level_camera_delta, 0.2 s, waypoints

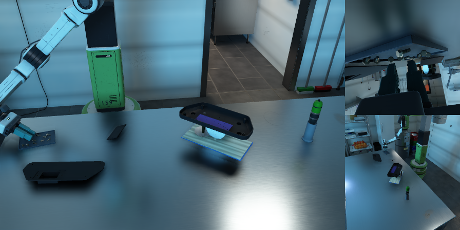R -607 811 1071, 84 53 -12, 15 0 99, 16. Base. Camera 844, 0 55 84, 100 0 0

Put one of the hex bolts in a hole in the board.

R501505500500501501500 B501500500
